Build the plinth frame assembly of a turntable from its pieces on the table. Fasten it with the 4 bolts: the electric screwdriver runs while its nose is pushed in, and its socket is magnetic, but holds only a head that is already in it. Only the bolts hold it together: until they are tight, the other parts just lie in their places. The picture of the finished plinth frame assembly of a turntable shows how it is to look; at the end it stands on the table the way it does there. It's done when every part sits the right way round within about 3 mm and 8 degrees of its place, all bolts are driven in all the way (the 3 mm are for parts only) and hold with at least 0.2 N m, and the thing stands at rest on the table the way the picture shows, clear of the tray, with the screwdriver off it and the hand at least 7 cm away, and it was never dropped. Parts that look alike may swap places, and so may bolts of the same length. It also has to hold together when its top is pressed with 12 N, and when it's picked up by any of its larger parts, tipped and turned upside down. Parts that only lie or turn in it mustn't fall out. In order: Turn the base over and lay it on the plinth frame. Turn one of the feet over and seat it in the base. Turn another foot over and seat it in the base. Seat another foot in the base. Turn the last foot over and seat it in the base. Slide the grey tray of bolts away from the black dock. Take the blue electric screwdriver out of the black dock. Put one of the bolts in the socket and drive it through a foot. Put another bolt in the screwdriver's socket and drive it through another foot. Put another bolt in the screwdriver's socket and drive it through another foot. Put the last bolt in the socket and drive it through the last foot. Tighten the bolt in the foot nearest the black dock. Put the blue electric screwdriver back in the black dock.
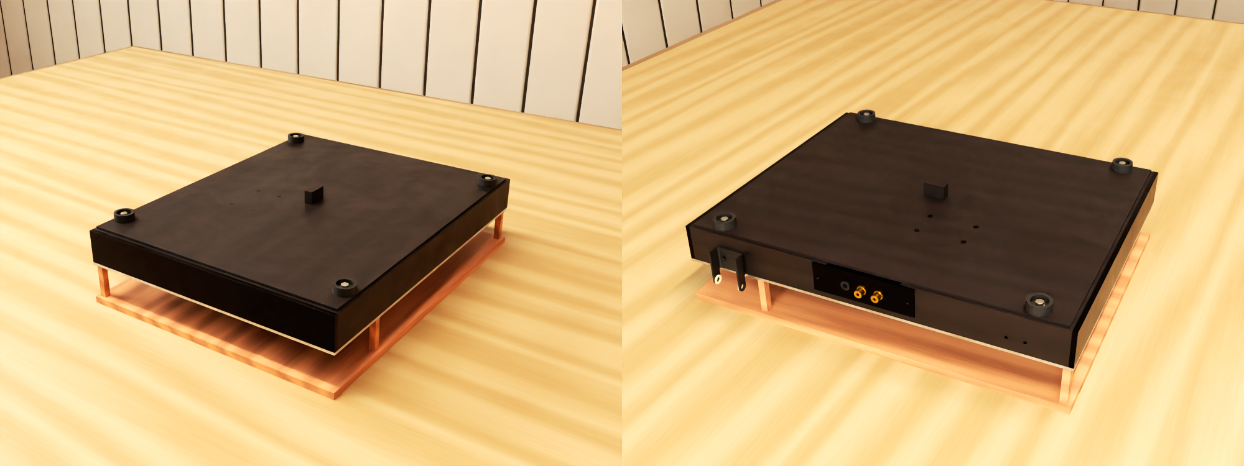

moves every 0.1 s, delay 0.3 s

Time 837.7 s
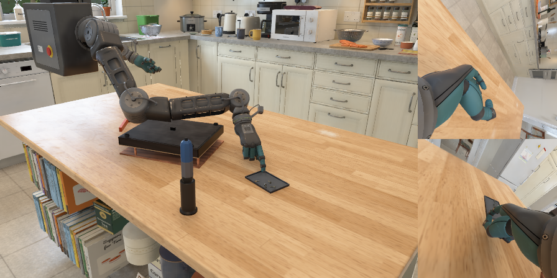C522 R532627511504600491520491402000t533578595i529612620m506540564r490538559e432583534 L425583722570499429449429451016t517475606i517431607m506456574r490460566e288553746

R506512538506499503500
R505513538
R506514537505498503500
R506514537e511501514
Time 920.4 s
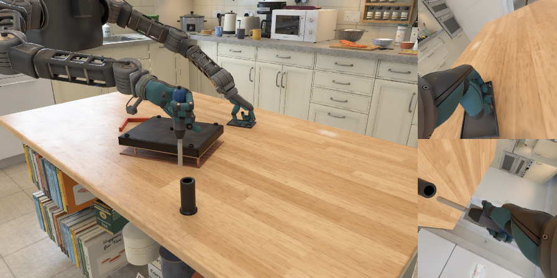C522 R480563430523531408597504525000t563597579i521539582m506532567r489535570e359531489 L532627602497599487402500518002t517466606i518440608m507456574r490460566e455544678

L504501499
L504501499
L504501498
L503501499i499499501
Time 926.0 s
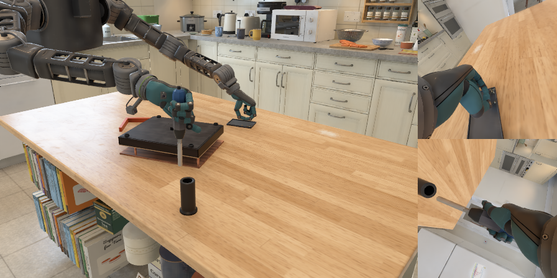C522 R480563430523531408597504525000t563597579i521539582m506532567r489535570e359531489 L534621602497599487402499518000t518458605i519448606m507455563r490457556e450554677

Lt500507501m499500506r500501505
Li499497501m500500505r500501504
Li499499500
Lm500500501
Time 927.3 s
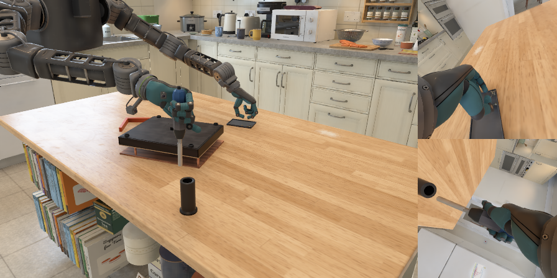C522 R480563430523531408597504525000t563597579i521539582m506532567r489535570e359531489 L534619601497599487402499518002t518466606i518440608m506457574r490460566e450553678

L499503509500507499500
L498506509500507499500
L498507507499506499500
L498507506
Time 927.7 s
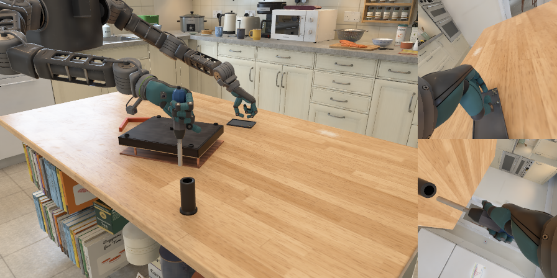C522 R480563430523531408597504525000t563597579i521539582m506532567r489535570e359531489 L534619603498599486403501523002t518466606i518440608m506457574r490460566e450553681

L499504503500502500500
hold
hold
hold
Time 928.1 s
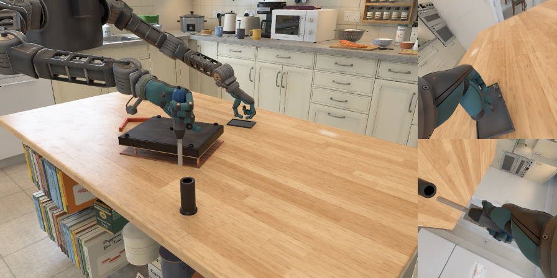C522 R480563430523531408597504525000t563597579i521539582m506532567r489535570e359531489 L533621607498599486405502531002t518466606i518440608m506457574r490460566e449554685

hold
hold
hold
hold
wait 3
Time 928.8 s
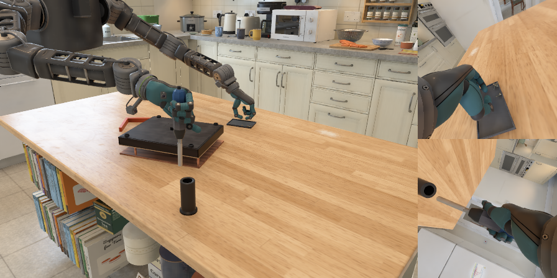C522 R480563430523531408597504525000t563597579i521539582m506532567r489535570e359531489 L533622607497599486405502532002t518466606i518440608m506457574r490460566e449554685

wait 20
L500500499
hold
L500501497
L500503496
L499503495
L499503495
L498503495
L498504496
L499504496
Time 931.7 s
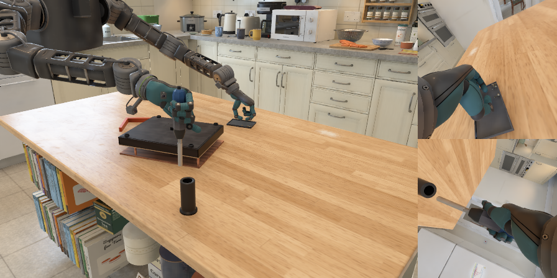C522 R480563430523531408597504525000t563597579i521539582m506532567r489535570e359531489 L533623606497599486405502532002t518466606i518440608m506457574r490460566e449554683

L499505496
L500504496
L499504496
L499503497
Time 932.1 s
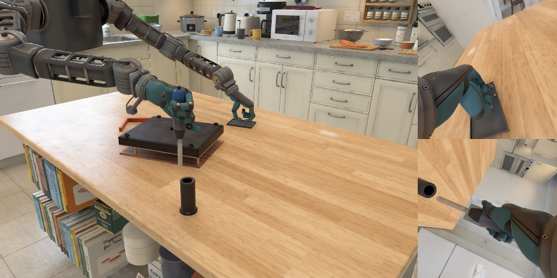C522 R480563430523531408597504525000t563597579i521539582m506532567r489535570e359531489 L532624604497599486405502532002t518466606i518440608m506457574r490460566e449555682

L499503498
L500503499
L500503499
L501503500
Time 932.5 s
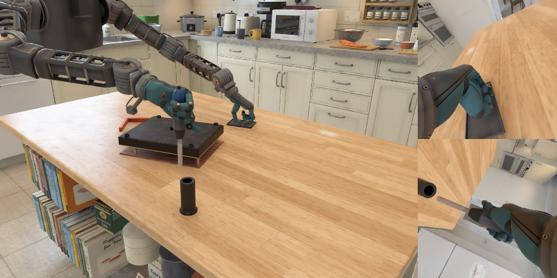C522 R480563430523531408597504525000t563597579i521539582m506532567r489535570e359531489 L532626603497599486405502532002t518466606i518440608m506457574r490460566e449555680

L501503500
L501503500
L500503499
L500500500
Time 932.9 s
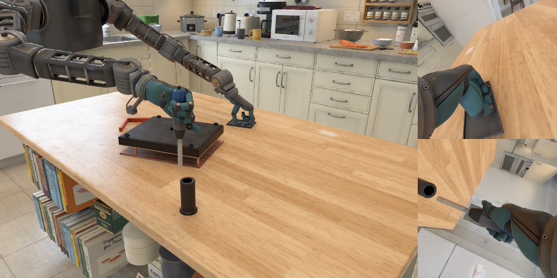C522 R480563430523531408597504525000t563597579i521539582m506532567r489535570e359531489 L532627602497599486405502532002t518466606i518440608m506457574r490460566e448556680

hold
hold
L500500499
hold
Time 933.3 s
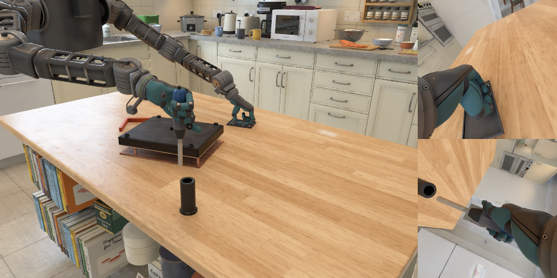C522 R480562430523531408597504525000t563597579i521539582m506532567r489535570e359531489 L532628602498599486405502532002t518466606i518441608m506457574r490460566e448556679

hold
hold
hold
hold
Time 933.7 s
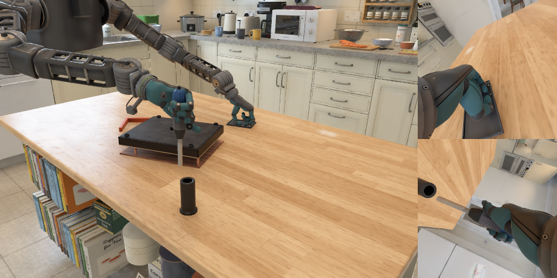C522 R480563430523531408597504525000t563597579i521539582m506532567r489535570e359531489 L532628602497599486405502532002t518466606i518441608m506457574r490460566e448556679

hold
L500501500
L500503500t500499500i500501500
L500505500i500502499
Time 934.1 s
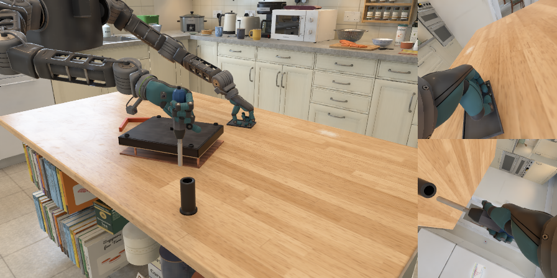C522 R480563430523531408597504525000t563597579i521539582m506532567r489535570e359531489 L532628602497599486405502532002t518466606i518441608m506457574r490460566e448556679

L500506500t500496498i501504498m500500498r500500498
Lt500494497i501504498m500500497r500500497
L498505500t500494498i500504499m500500497r500500497
Li500502500m500500497r500500497
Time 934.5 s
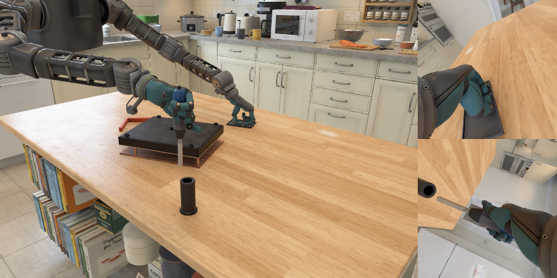C522 R480562430523531408597504525000t563597579i521539582m506532567r489535570e359531489 L533628602498599486405502532000t518465606i519443606m506457574r490460566e448556679

L498505500m500500497r500500497
L497506500t500500501i500500502m500500497r500500497
Lm500500497r500499498
L497506500t500499500m500499498
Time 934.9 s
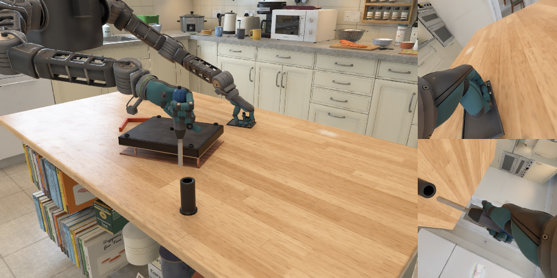C522 R480562430523531408597504525000t563597579i521539582m506532567r489535570e359531489 L533628602498599486405503531000t518460604i519446605m506457570r490460562e448556679

Li500501501m500499498r500499499
Lt500498499
Lm500500501
Lt500497499
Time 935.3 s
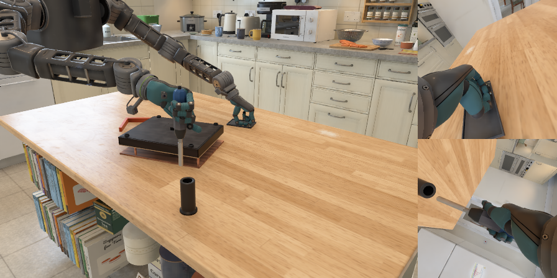C522 R480562430523531408597504525000t563597579i521539582m506532567r489535570e359531489 L533628602498599486405503531000t518460605i519447605m506456566r490459559e448556679

Li500501501
Lt500496498i500502500m500500499
Lt500495498i500503500m500500498r500499499
Lm500500498r500499498
Lt501494497m500499498
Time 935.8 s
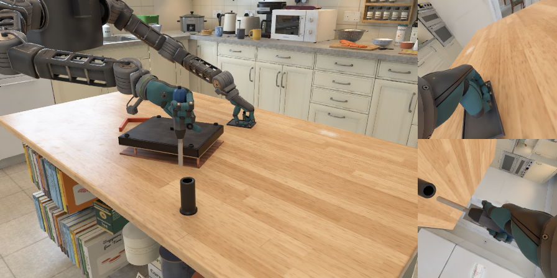C522 R480562430523531408597504525000t563597579i521539582m506532567r489535570e359531489 L533628602498599486405503531000t518460605i519447605m506456567r490458559e448556679

Lm500499498
Lr500499499e483522488
hold
L496507500i500503500
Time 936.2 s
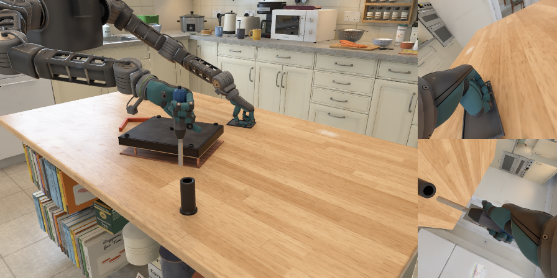C522 R480562430523531408597504525000t563597579i521539582m506532567r489535570e359531489 L533628602498599486405503531000t518460605i519447605m506455565r490458557e448556679

L497506500501500501500
L496503500
L496499500
L497495500
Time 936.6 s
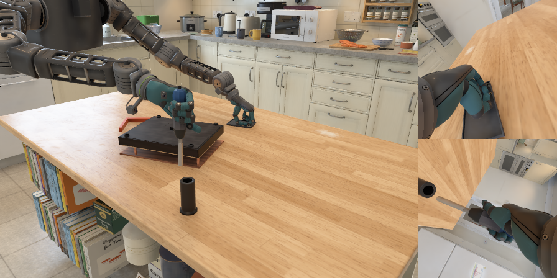C522 R480562430523531408597504525000t563597579i521539582m506532567r489535570e359530489 L533628602498599486405503531000t518460605i519447605m506455563r490457556e444561676

L499492499t500498499i500502500
L501488499t500497499m500501501r500501501
L501499500i500503499
Lt501496498m500500501
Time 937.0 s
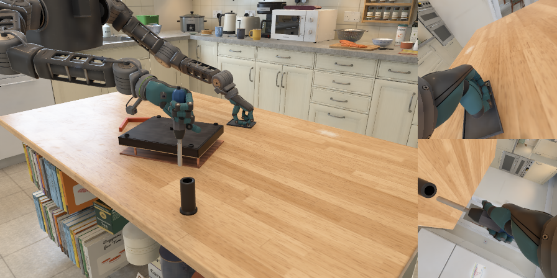C522 R480563430523531408597504525000t563597579i521539582m506532567r489535570e359531489 L532627602497599486405501531000t518459605i519448606m506455563r490457556e444561677

L499506500t501495498i501505498
Lm500499499r500500499
Lt501494497
hold
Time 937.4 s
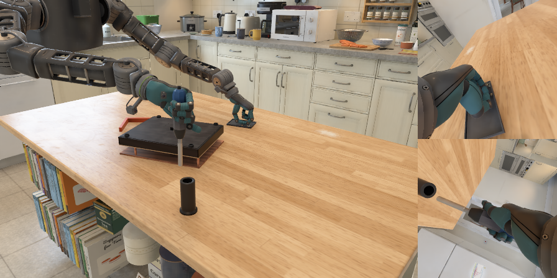C522 R480563430523531408597504525000t563597579i521539582m506532567r489535570e359531489 L532626603497599486405501531000t518459605i519448606m506456564r490458557e444561677

Li501505498r500499499
hold
hold
L500499500
L501498500
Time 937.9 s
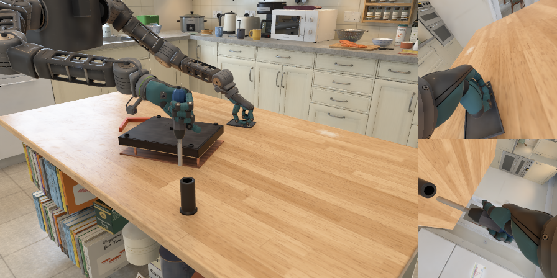C522 R480563430523531408597504525000t563597579i521539582m506532567r489535570e359531489 L532626602497599486405501531000t518459606i520448607m506455563r490457556e444561677

L502496500i500505497
L503494499500500499500
L502493499
L501491500
L500490500
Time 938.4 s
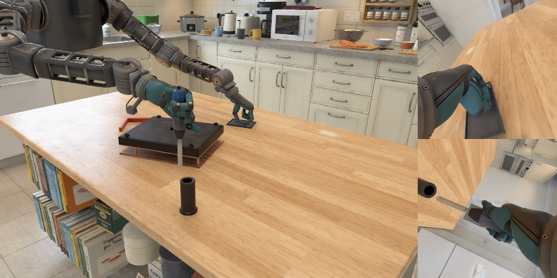C522 R480563430523531408597504525000t563597579i521539582m506532567r489535570e359531489 L532626602497599486405501531000t518459606i520448607m506455563r490457555e444561677

L500493500
L500497500
hold
hold
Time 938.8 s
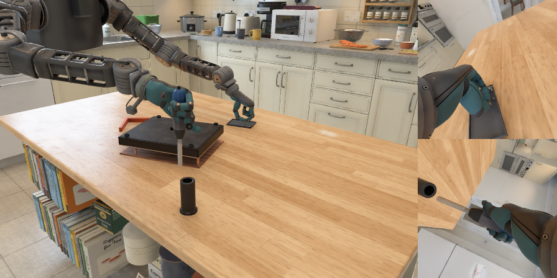C522 R480563430523531408597504525000t563597579i521539582m506532567r489535570e359531489 L533622602498599486405502532000t518459606i519448607m506455563r490457555e445560678

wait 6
Lt501493496
L500497499t502488493i502510494r500501501
L500493500t503485491i503513492
L501491500t502488493i502510494m500501502r500501502
L501492500t501497497i501502498m500502504r500501505
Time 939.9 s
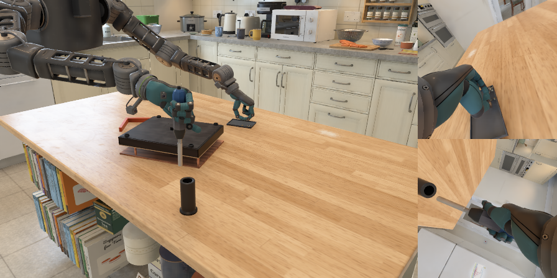C522 R480563430523531408597504525000t563597579i521539582m506532567r489535570e359531489 L533621602498599486405502531000t517459606i519448607m506455563r490457555e445560678

L500495499499500500500t500505500i499494500m500500506r500501505
L500497499t500507501i499492501m500500509r500501506
Lm500500506r500501505
Li499497501m500501504r500501504
